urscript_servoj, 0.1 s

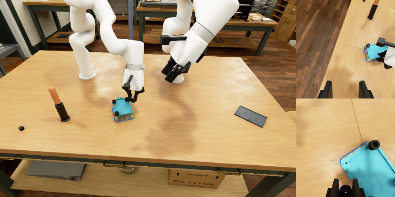R joints 68 18 -17 118 -21 38 81, 431 69 875, 33 -7 -94, -22 -98 0, 20. L joints -20 0 16 103 36 73 -88, 575 238 1120, 15 -55 -82, -96 -26 0, 40. Camera 1093 190 1427, -76 -5 -64, -7 100 1
servoj([1.1935, 0.3163, -0.3004, 2.0570, -0.3624, 0.6615, 1.4075]) # right
rq_move(198) # right
servoj([-0.3424, 0.0032, 0.2786, 1.7921, 0.6288, 1.2720, -1.5371]) # left
rq_move(139) # left

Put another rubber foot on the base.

servoj([1.1573, 0.3479, -0.3027, 2.0315, -0.3462, 0.6417, 1.3645]) # right
rq_move(255) # right
